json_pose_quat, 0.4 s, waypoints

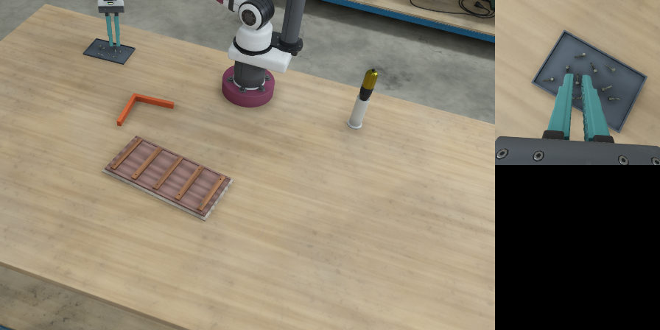R -18 -487 790, 48 26 -84, 46 -89 -1, 11. Camera 1196 291 1781, -65 -14 -75, -31 95 9
{"arm": {"position": [-0.018, -0.487, 0.790], "rotation": [0.071, -0.931, -0.225, -0.276], "gripper": 0.011}}

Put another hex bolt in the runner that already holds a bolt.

{"arm": {"position": [-0.017, -0.488, 0.782], "rotation": [0.077, -0.925, -0.253, -0.274]}}
